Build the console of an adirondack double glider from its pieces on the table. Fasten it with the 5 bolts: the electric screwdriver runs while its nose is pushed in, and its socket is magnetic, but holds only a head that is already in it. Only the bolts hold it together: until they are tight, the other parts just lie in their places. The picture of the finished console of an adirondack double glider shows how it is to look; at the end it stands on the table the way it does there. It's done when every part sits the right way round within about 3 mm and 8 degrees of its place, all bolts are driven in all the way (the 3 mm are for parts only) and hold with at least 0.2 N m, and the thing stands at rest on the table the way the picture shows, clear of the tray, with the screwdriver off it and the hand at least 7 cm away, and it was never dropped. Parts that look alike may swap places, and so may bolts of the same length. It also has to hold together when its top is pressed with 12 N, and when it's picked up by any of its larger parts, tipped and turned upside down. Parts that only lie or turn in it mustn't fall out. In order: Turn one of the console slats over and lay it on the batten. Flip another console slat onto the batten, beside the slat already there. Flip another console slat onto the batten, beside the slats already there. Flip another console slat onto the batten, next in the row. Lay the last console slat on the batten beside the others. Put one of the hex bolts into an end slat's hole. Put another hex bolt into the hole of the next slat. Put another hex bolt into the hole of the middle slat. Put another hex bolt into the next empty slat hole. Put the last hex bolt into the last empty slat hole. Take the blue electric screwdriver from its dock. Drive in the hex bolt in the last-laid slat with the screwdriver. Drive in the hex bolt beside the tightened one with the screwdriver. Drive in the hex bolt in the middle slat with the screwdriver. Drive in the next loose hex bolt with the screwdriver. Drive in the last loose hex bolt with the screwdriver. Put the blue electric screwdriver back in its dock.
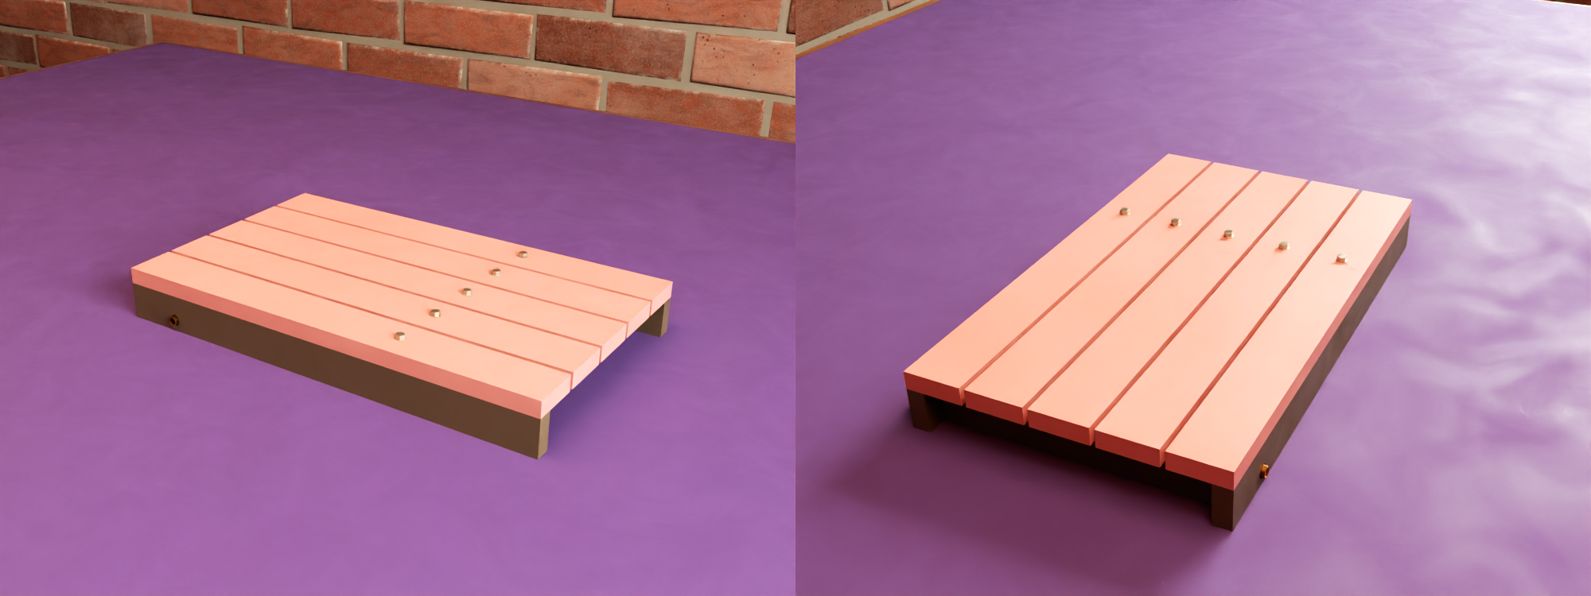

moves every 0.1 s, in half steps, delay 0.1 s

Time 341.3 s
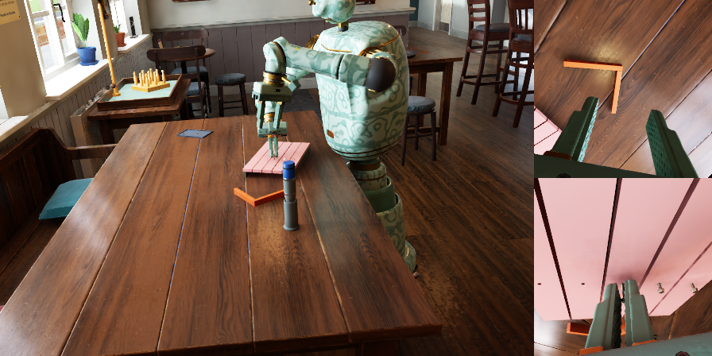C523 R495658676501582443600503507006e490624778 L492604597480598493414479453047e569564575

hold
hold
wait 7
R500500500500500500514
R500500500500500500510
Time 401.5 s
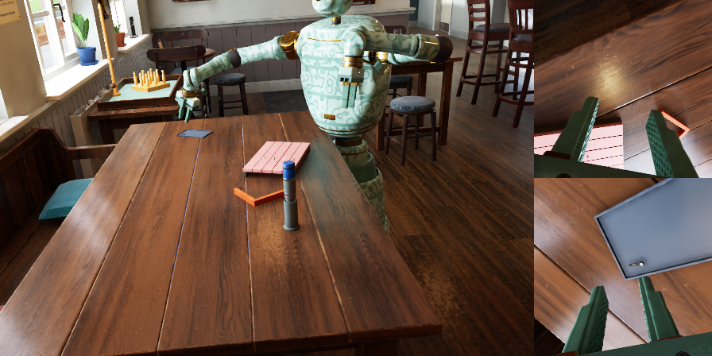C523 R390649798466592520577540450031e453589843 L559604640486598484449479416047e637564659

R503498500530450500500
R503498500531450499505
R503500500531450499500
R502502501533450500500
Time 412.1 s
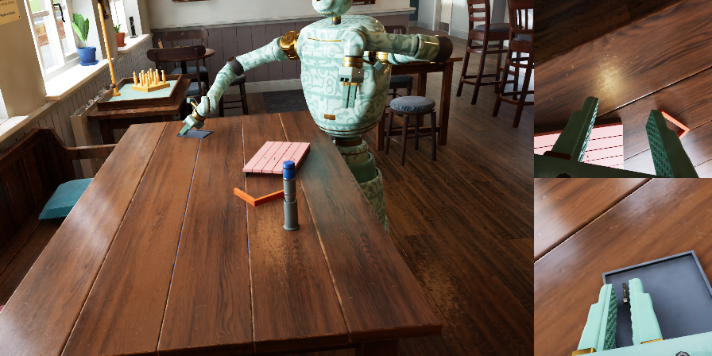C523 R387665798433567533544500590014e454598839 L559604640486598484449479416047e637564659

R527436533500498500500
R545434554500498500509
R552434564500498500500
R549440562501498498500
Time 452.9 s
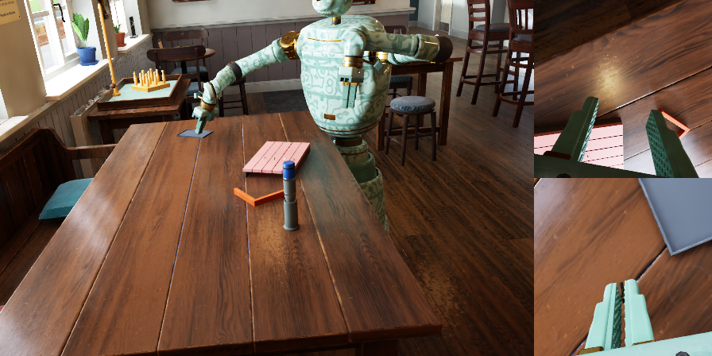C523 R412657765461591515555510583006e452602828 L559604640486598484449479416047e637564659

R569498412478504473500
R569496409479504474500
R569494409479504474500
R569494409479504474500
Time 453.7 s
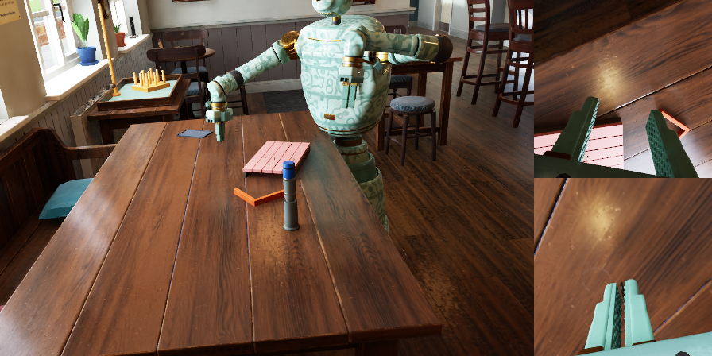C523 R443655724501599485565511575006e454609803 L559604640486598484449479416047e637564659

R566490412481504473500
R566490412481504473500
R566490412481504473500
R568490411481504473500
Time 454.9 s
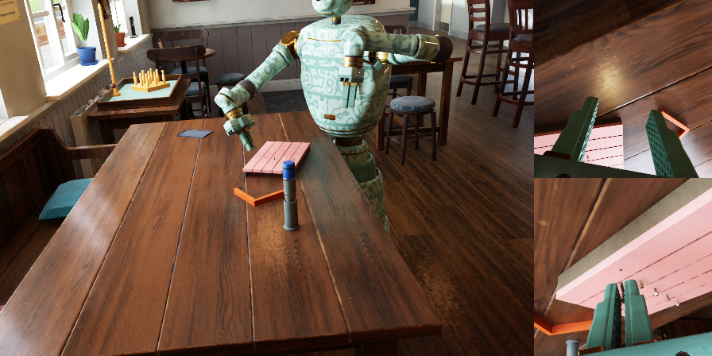C523 R474651683540582459572499569006e468614776 L559604640486598484449479416047e637564659

hold
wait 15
R508504496502500497500
R514512488507500490500
R514518488509500492500
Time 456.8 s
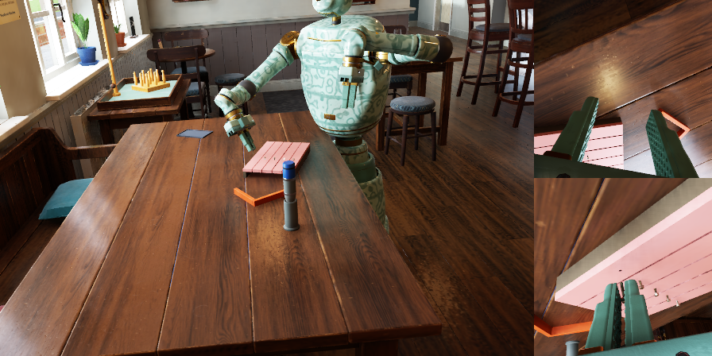C523 R475652683542581460572497569006e468614776 L559604640486598484449479416047e637564659

R508518493505500496500
R503512500
hold
R500500500
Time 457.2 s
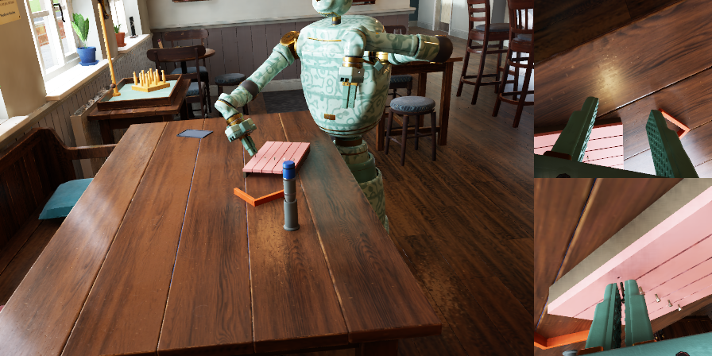C523 R476656681544581463572493569006e470614772 L559604640486598484449479416047e637564659

hold
hold
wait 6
R500502500
R500504500
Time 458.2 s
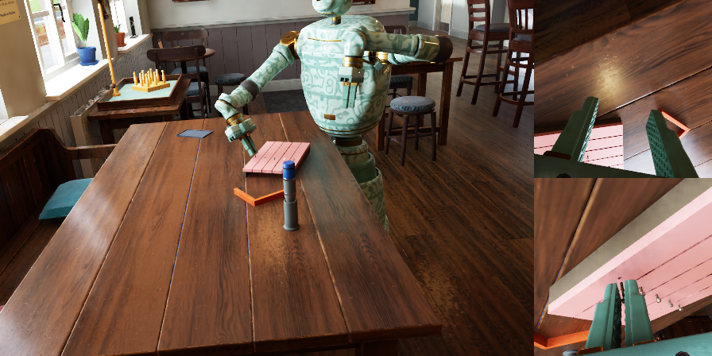C523 R476656681544582463572493569006e470614772 L559604640486598484449479416047e637564659

R500504500
R502504501
R502504501
R500504500
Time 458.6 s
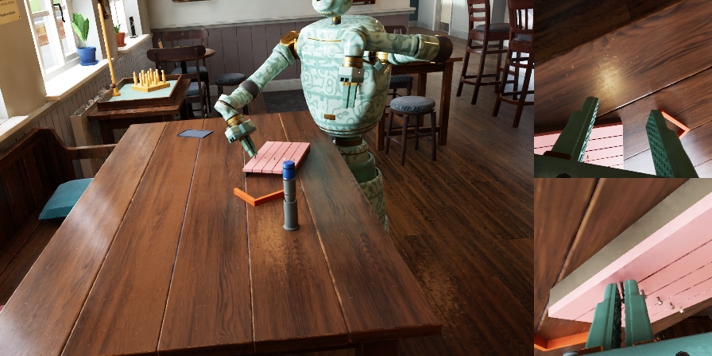C523 R476657681544581463572493569006e471614771 L559604640486598484449479416047e637564659

R500504500
R500504500
hold
hold
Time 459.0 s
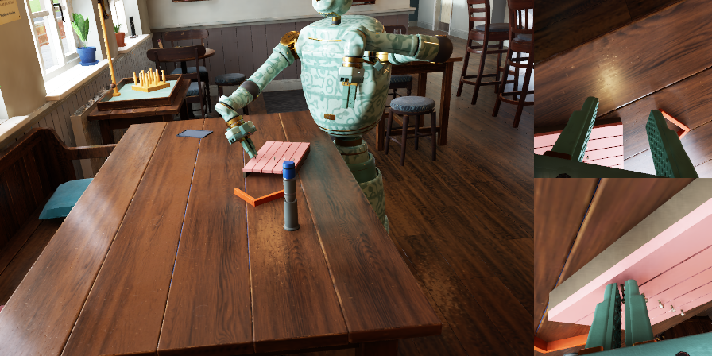C523 R476658681544581463572493569006e471614771 L559604640486598484449479416047e637564659

hold
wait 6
R502500501500500500514
R502500501500500500510
hold
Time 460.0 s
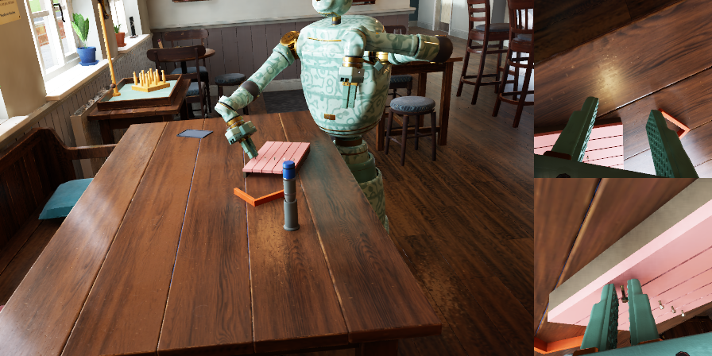C523 R476658681544582463572493569017e471614771 L559604640486598484449479416047e637564659

hold
hold
hold
hold
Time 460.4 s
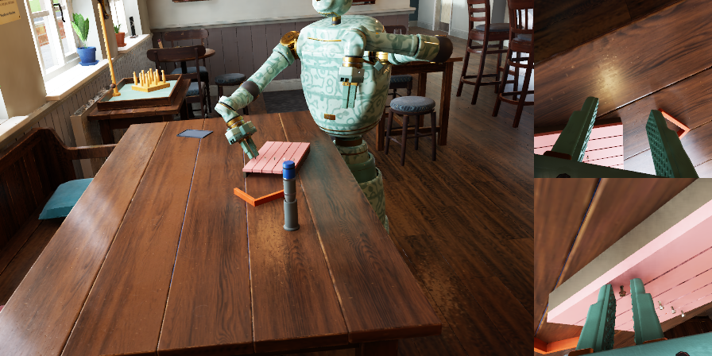C523 R476658681544582463572493569016e471615771 L559604640486598484449479416047e637564659

hold
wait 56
R500498500
R499484502
R496464505
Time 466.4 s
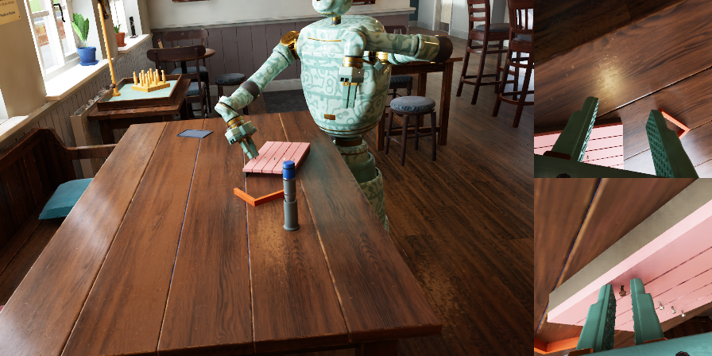C523 R476657681544582463572493569016e471614771 L559604640486598484449479416047e637564659

R491450516500500503500
R483442530500496507500
R471442548501492516500
R462442564502490521500
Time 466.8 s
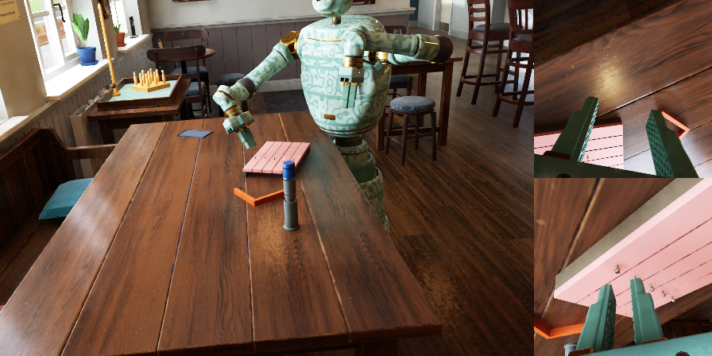C523 R472646687540584464571497571016e465611777 L559604639486598484449479416047e637564659

R458446576503490525500
R456448582505488526500
R456448582505486526500
R456446577505486526500
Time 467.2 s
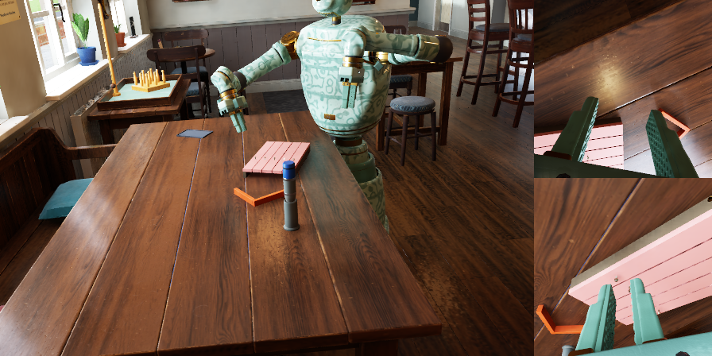C523 R464636701528590467566507575016e458607786 L559604640486598484449479416047e637564659

R456446577506486525500
R456446577508486526500
R455446579509486524500
R455446579509486524500
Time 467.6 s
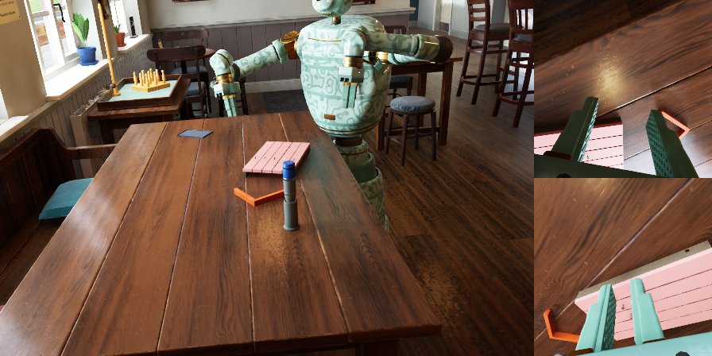C523 R455625717512595473556516581016e451598798 L559604640486598484449479416047e637564659

R455446579509486524500
R455444579509486524500
R456444577510486523500
R458446576513486522500
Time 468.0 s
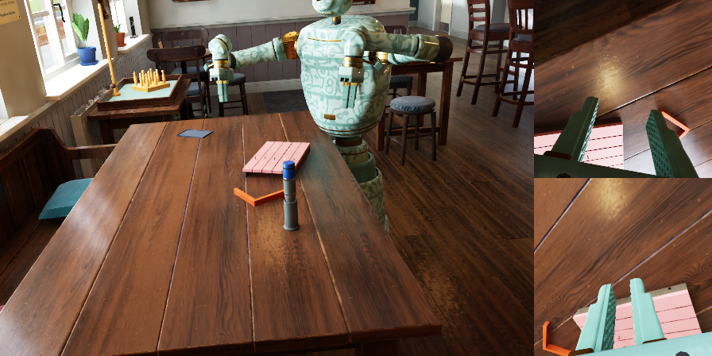C523 R445613733498598479544520587016e447588810 L559604640486598484449479416047e637564659

R465456563511488518500
R474466548508492513500
R485480529504496508500
R493492512
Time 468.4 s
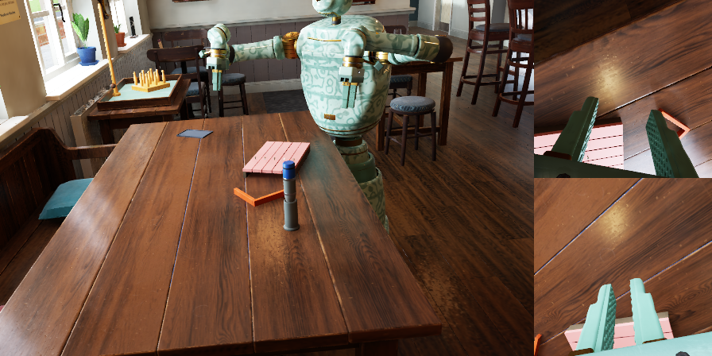C523 R439605745487598484535520591016e446581819 L559604640486598484449479416047e637564659

hold
hold
hold
hold
B501501499
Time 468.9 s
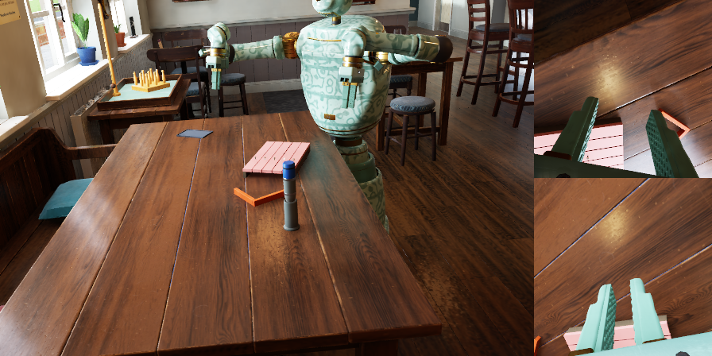C523 R438604746486598484535520592016e446580820 L559604640486598484449479416047e637564659

B503505495
B506511489
B509516484
B513521480
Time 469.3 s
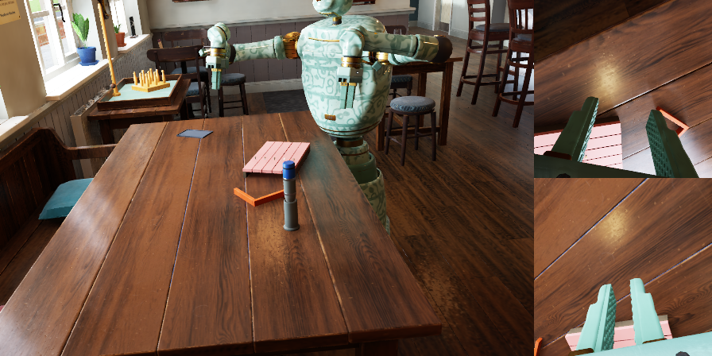C523 R438604746486598485537520591016e447580820 L557604637486598484448479418047e636564655

B516526475
B518531470
B521534466
B523537463
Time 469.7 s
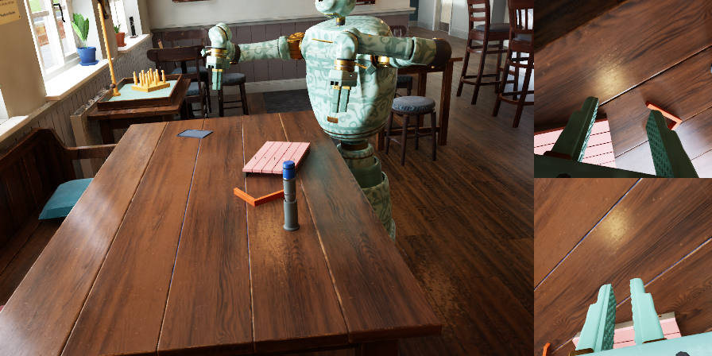C523 R439604744485598486544520588016e454580818 L549604627485598485441479422047e630564640

B525540460
B526543458
B527544457
B528544456
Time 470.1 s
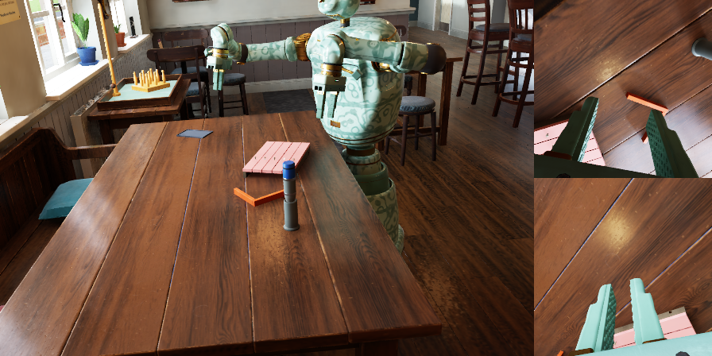C523 R440604742483598488554520582016e463580814 L536604612483598487432479429047e618564617

B528544456
B527544457
B526542458
B525540460
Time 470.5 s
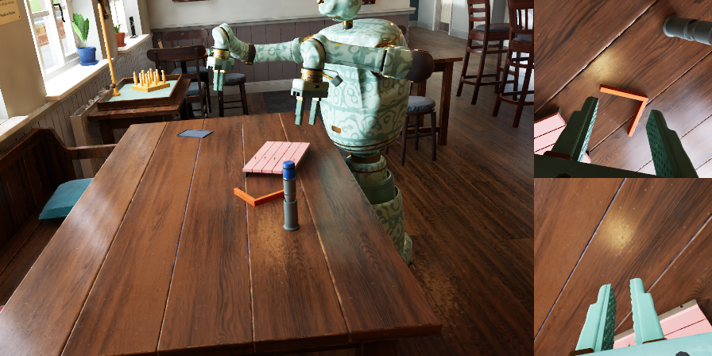C523 R441604740482598490564520574016e473580808 L519604599482598490424479439047e601564593

B524538462
B522535465
B519531469
B516527474
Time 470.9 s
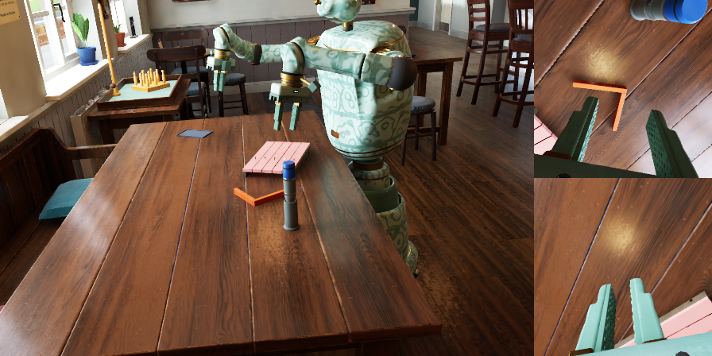C523 R441604738481598492572519567016e481580802 L503604589481598492418479447047e584564574

B513523478
B510517483
B507512488
B504507494
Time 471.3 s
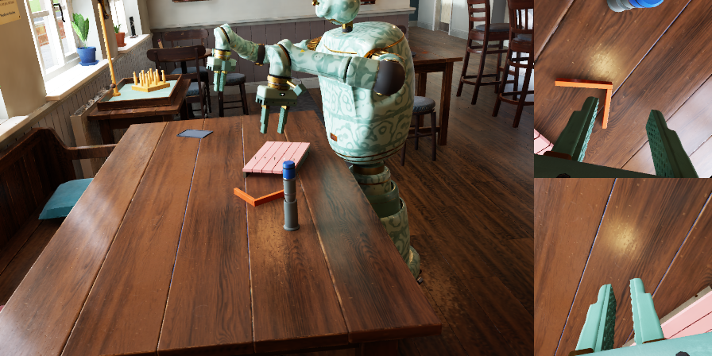C523 R442604736480598493576519562016e485580798 L495604585480598493415479452047e573564564

hold
hold
hold
hold
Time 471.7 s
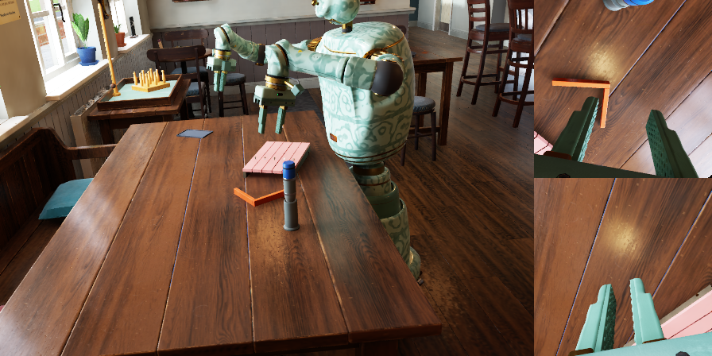C523 R442604736480598493576520562016e486580797 L494604584480598493414479453047e571564562

hold
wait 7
L500500500500500500505
L507502488500502497500
L515508471502504494513
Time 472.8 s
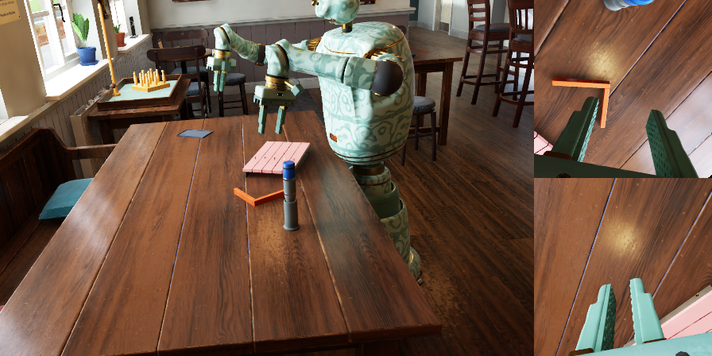C523 R442604736480598493576520562016e486580797 L494604584480598493414479453047e571564562

L524514448504504488500
L533520430505506484519
L536522422504508481500
L536520422504508481500
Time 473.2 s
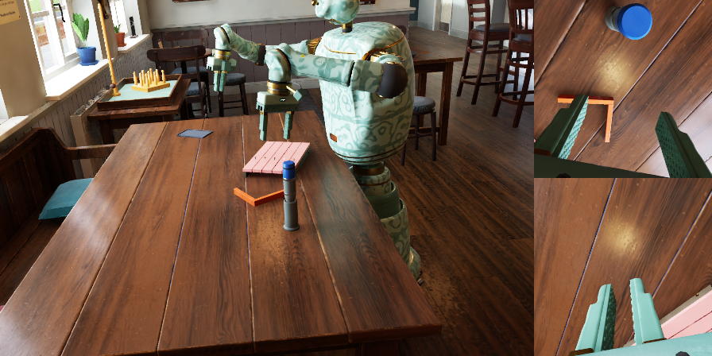C523 R442604736480598493576520562016e486580797 L498607574488599496411487455066e575566561

L531516436504506485500
L523512452503504490500
L514506475500504493500
L506502489
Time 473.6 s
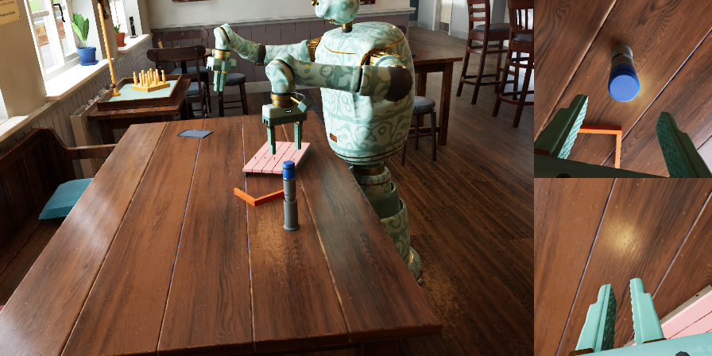C523 R442604736480598493576520562016e486580797 L505611560499600500409499459066e577568560

hold
hold
hold
hold
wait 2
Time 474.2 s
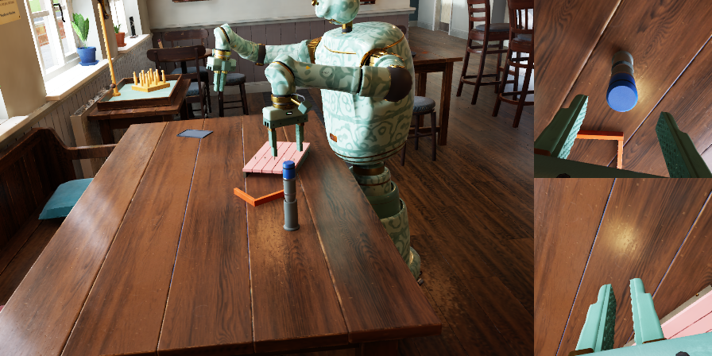C523 R442604736480598493576520562016e486580797 L505611559500600499408500460066e577568560

L502498501
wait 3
L500502500
L501520498
L504542498500498500496
L506558499
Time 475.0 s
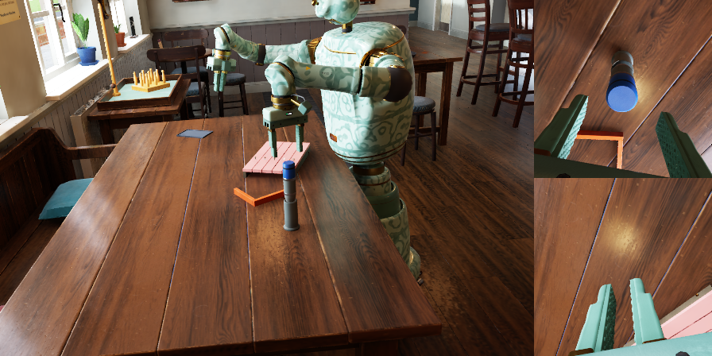C523 R442604736480598493576520562016e486580797 L505614559500600499408500460064e577569560

L503564500500500500494
L502566501
L500564503500500503496
L500552500
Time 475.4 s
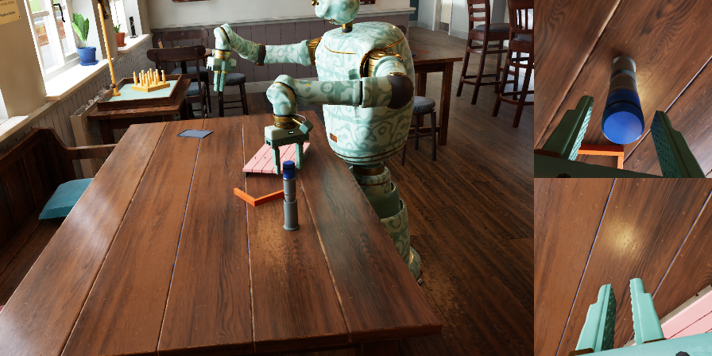C523 R442604736480598493576520562016e486580797 L506626559501600500408501460056e578573560

L500538500
L500522500500500500500
hold
hold
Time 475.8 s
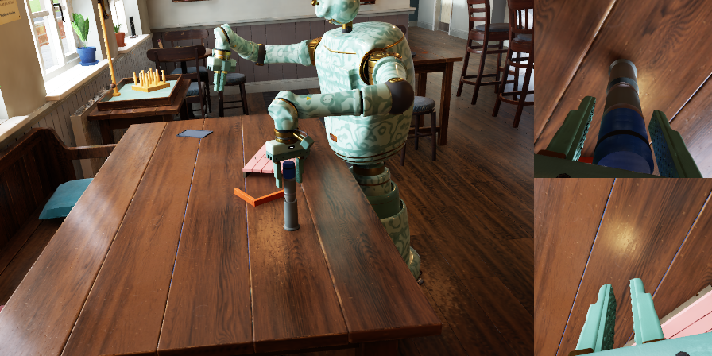C523 R442604736480598493576520562016e486580797 L506635559500600500408500460052e578576560

L502498501500500500460
L500498500500500500460
L500498500500500500460
L500498500499500502490
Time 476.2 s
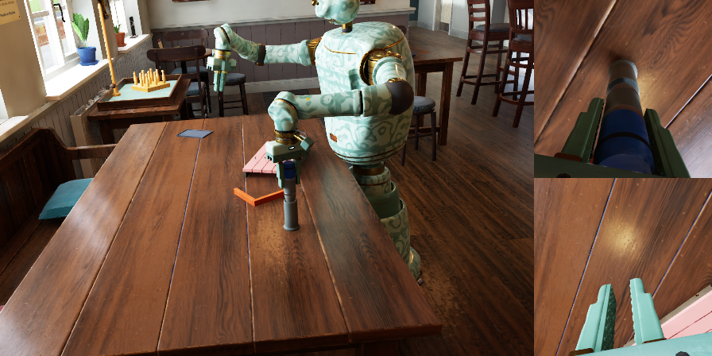C523 R442604736480598493576520562016e486580797 L506635559500600500408500460035e578576560

L500498500499500502490
L500498500500500500490
hold
hold
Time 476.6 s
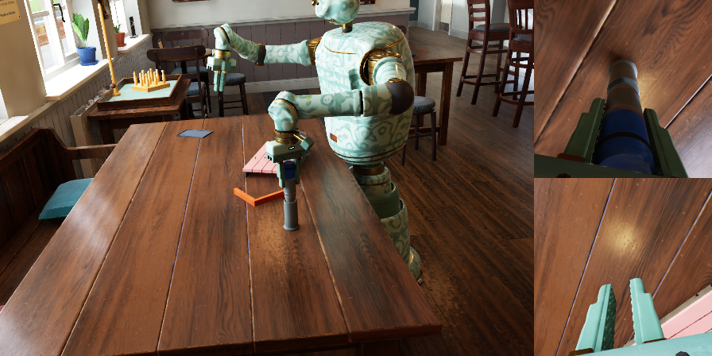C523 R442604736480598493576520562016e486580797 L506635559500600500408500460035e578576560

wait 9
L500496500
L500480500
L500456500
L502430501
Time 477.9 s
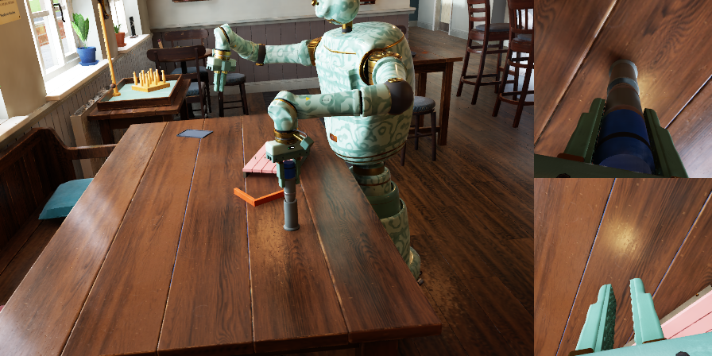C523 R442604736480598493576519562016e486580797 L506634559500600500408500460035e578576560

L503414502
L502408501e497462500
L500408503
L496424522500504500500
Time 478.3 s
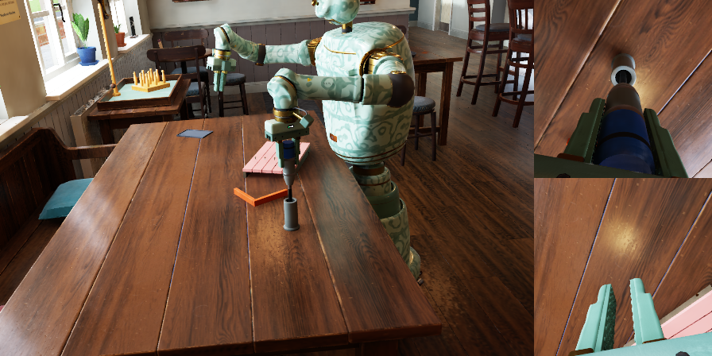C523 R442604736480598493576520562016e486580797 L506618559500600500408500460035e578570560

L493444550500510500500
L490474576500514500500
L486494592500516500500
L484506601500516500500
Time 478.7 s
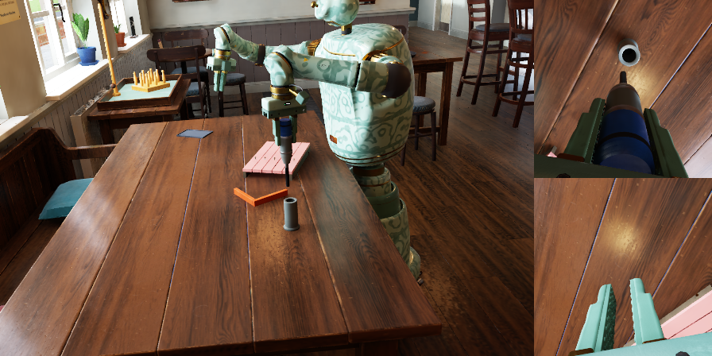C523 R442604736480598493576520562016e486580797 L504606568499600500406499465035e575565561

L484508604500516500500
L486508602500518500500
L485508599501518498500
L484508601503518500500
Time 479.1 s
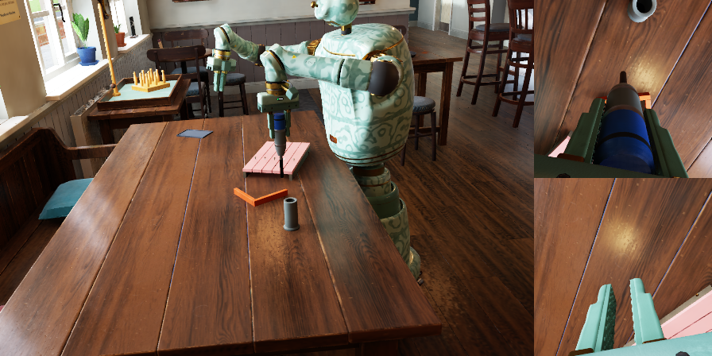C523 R442604736480598493576519562016e486580797 L501608589500600499403499477035e567564563

L484508601502518501500
L486508602500518500500
L486506602500516500500
L484506601500516500500
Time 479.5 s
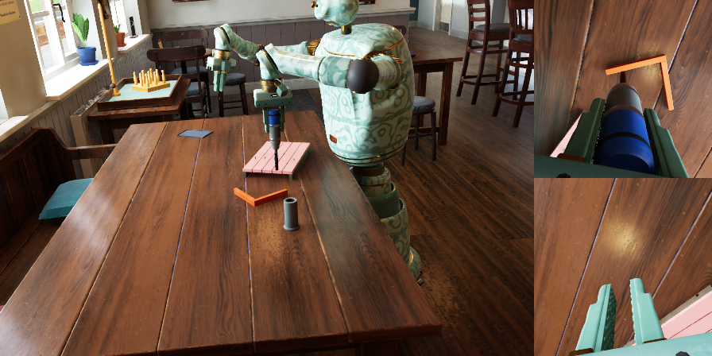C523 R442604736480598493576519562016e486580797 L497611610500600499400500490035e555563568

L486506602502518501500
L486508602502518501500
L484508604502518501500
L484508604500518500500
